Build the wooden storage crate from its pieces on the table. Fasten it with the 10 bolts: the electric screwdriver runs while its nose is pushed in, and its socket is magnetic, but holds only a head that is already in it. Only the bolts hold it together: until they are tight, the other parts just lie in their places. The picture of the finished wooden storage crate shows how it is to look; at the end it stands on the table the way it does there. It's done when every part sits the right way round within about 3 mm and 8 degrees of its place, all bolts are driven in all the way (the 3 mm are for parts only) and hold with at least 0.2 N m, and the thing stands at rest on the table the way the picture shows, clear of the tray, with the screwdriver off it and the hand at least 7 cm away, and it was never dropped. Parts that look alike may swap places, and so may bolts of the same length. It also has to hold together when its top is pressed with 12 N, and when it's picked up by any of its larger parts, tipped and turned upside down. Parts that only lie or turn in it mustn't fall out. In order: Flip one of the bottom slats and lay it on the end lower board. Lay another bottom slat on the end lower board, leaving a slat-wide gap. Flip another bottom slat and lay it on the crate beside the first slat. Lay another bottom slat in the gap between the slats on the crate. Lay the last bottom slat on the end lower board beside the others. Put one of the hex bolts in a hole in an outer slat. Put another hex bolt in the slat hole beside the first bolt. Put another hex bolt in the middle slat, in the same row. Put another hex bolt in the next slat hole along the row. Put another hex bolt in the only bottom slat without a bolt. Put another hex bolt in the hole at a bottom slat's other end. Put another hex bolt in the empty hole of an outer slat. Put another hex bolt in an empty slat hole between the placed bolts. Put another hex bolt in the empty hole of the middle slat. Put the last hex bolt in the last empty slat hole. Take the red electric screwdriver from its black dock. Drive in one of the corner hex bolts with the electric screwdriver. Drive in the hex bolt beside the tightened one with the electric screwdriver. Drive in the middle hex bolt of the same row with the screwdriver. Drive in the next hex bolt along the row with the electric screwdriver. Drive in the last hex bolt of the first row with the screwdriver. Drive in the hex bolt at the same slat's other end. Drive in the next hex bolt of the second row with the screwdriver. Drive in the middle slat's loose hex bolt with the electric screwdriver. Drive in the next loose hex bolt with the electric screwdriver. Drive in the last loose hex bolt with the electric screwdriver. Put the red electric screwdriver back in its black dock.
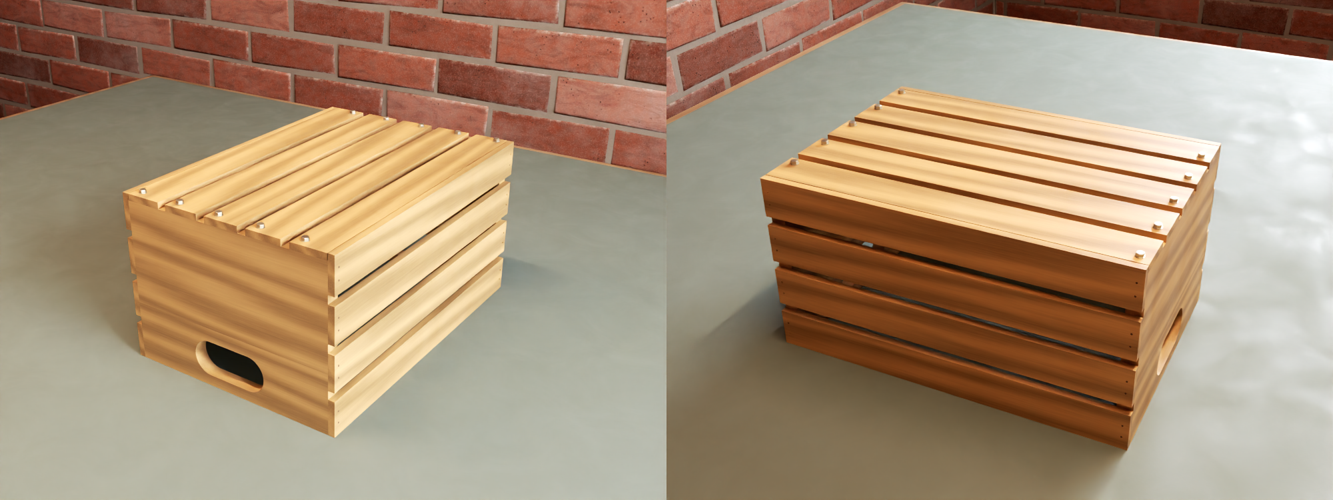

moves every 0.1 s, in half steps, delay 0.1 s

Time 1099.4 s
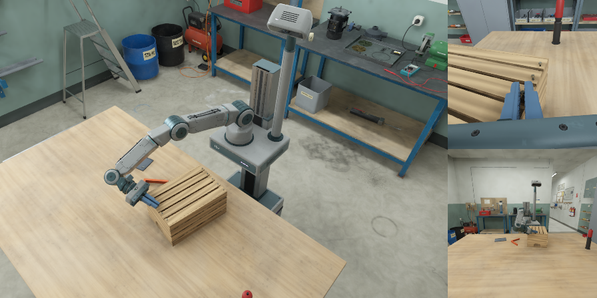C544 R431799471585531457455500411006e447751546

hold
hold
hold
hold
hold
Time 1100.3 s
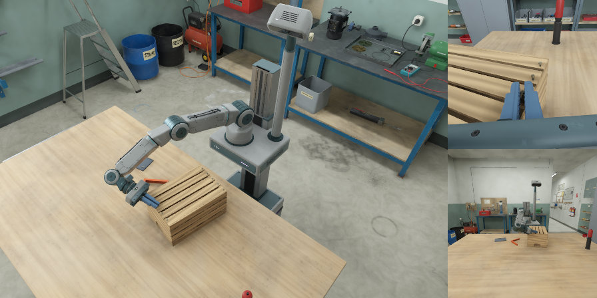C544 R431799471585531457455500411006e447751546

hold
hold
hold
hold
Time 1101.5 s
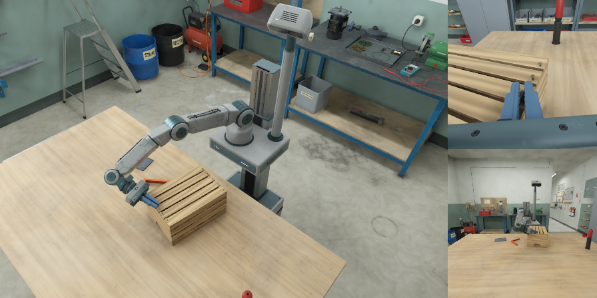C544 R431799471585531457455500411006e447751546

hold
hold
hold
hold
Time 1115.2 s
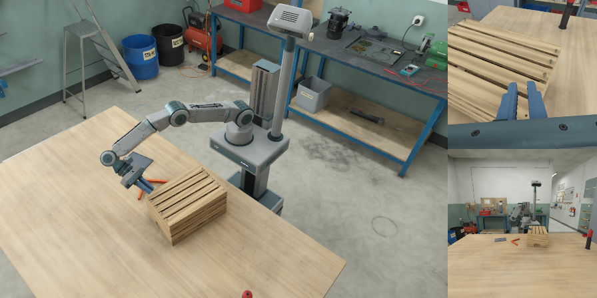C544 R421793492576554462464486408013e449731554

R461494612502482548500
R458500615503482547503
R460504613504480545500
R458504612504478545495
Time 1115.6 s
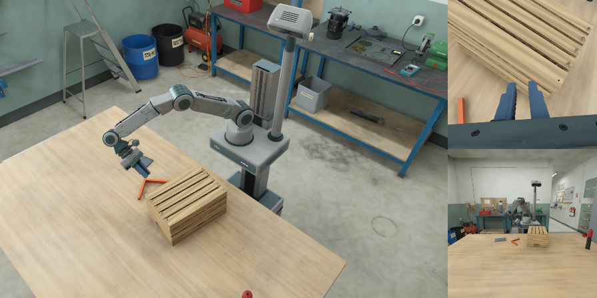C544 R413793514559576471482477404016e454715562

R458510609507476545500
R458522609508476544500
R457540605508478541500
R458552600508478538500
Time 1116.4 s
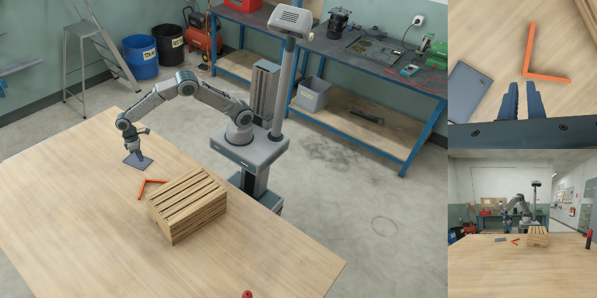C544 R397812553518598491521487403011e458706570

R471588569511484527500
R474586563511484524500
R479576552508488518500
R487562534506492514500
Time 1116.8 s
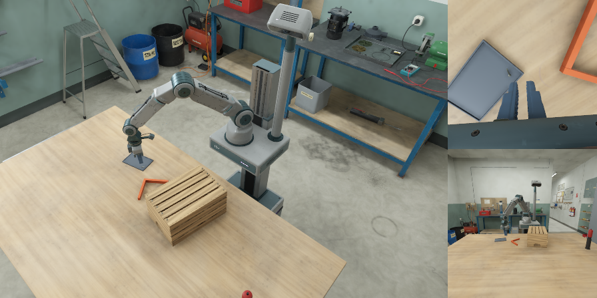C544 R391830567502600499533498406011e454710572

R492548517
R499542507503498503500
R500532503
R501522501
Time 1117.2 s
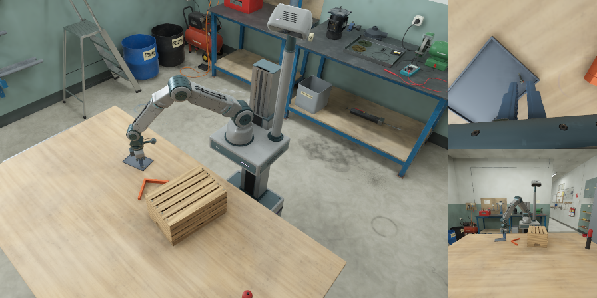C544 R390838569500600500535500406011e450715571

R501512501
R499508501
R500506500
hold
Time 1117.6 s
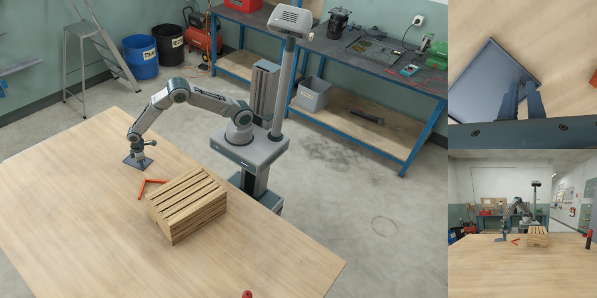C544 R390840569500600500535500406011e450716571

hold
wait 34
R499502501
R497504500
R497506503
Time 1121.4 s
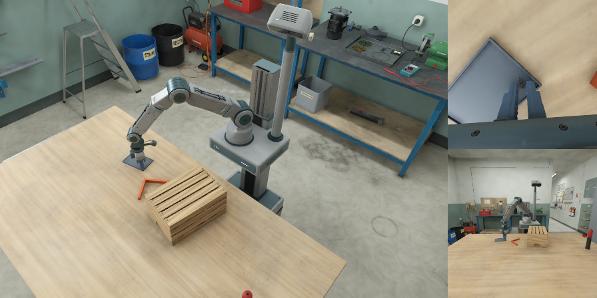C544 R390840569500600500535500406011e449716571

R496504507
R495500511
R495500514
R495500514
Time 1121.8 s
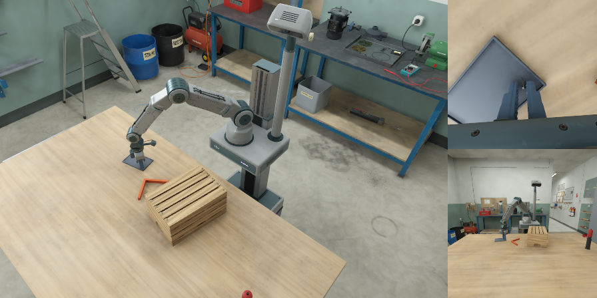C544 R389841571500600500535500406011e449717572

R495500514
R496496513
R496494510
R497486506500500500533
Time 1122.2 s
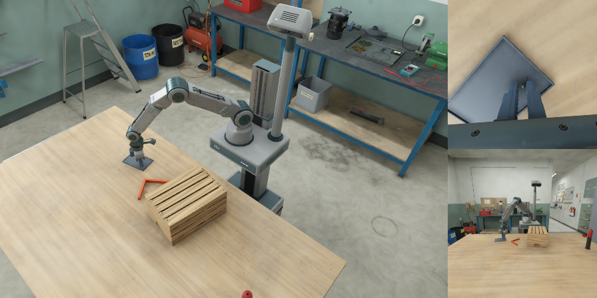C544 R388840574500600500535500406011e448717574

R500478503
R503478500
R503488500
hold
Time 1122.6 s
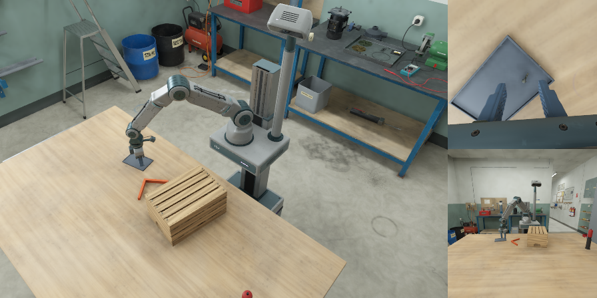C544 R389837574500600500535500406044e449714574

hold
hold
hold
hold
hold
hold
hold
hold
R500498500
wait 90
R500498500499496501503
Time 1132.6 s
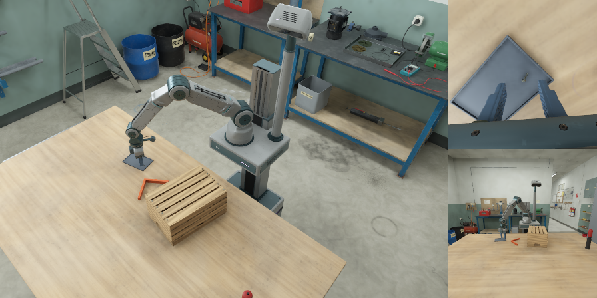C544 R389836574500600500535500406044e450714574

R500494500499486501500
R499494501500472500493
R499498501501454499500
R497502500500440500492
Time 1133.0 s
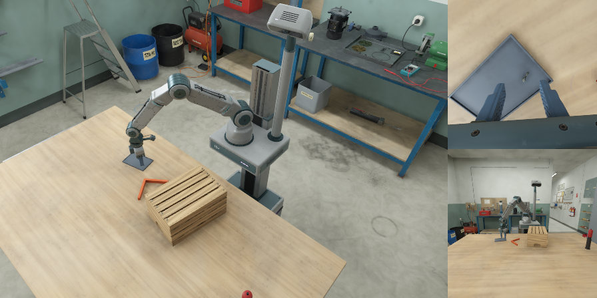C544 R388836574500600500547500412040e449714576

R500502500500432500500
R500502500500430500497
R501504499500428500500
R500504500500428500497
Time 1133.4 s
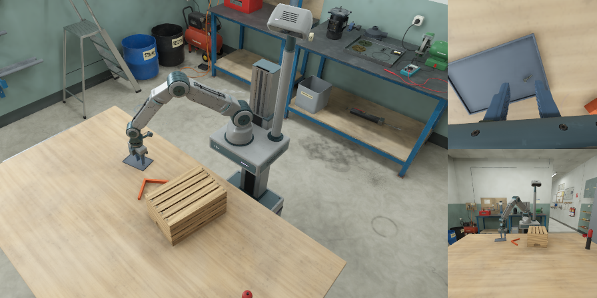C544 R388836574500600500585500448034e448713582

R500504500500428500500
R500502500500428500497e495502520
R500502500500428500500
R500502500500428500497
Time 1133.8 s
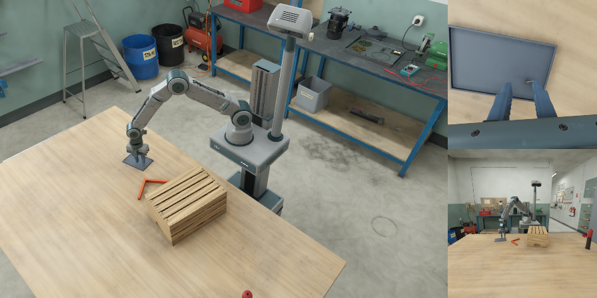C544 R388837574500600500600500496028e447714586

R499504501500428500500
R499504501500428500497
R500504500500428500500
R500504500500428500497
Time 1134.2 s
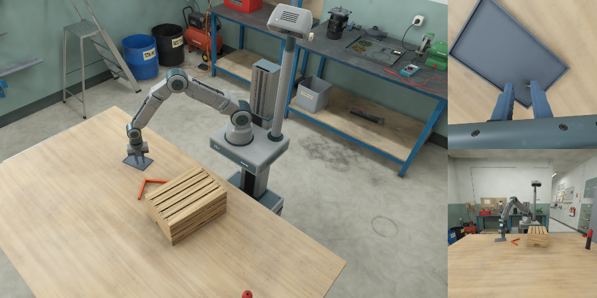C544 R388838574500600500592500540022e446715592

R499504501500428500500
R499502501500426500497
R500502500500428500500
R500504500500432500500
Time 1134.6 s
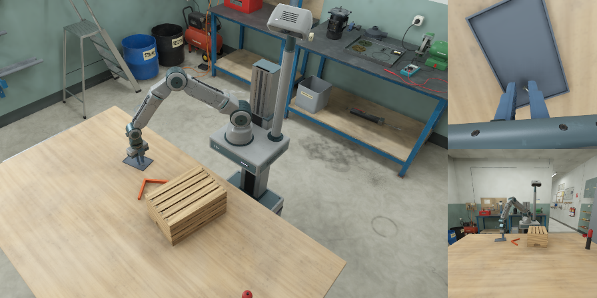C544 R388838574500600500560500580016e444716597

R500504500500438500500
R500504500500450500497
R500508500500466500500
R500512497500482500500
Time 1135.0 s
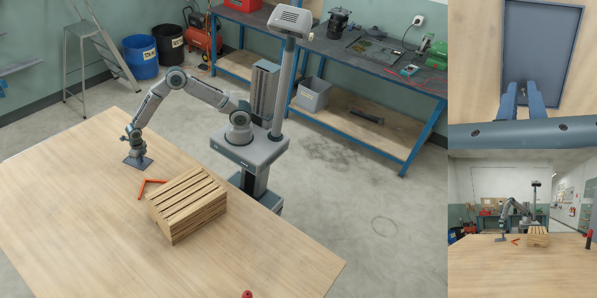C544 R388839574500600500525500597013e443718601

R500512497
R500508500500498500500
hold
hold
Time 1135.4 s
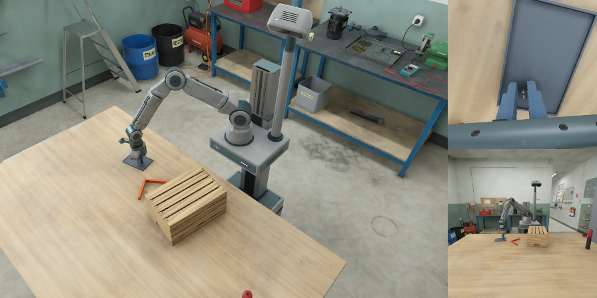C544 R388841574500600500519500598013e443719601

hold
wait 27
R500504500
R501506499
hold
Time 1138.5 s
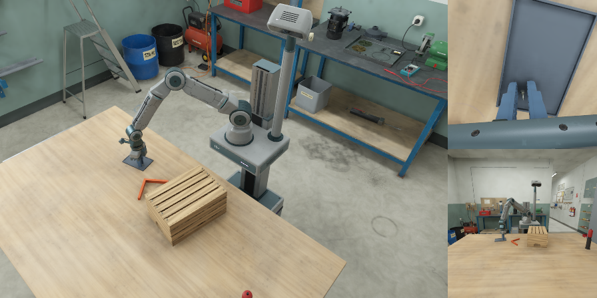C544 R388842574500600500519500598013e442719601

hold
R500500500500500500487
hold
hold
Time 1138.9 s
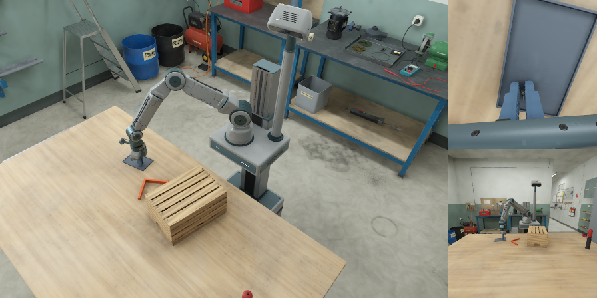C544 R388842574500600500519500598006e442720601

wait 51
R500498500
R500484500
R500468497499502499500
R504456487496516496500
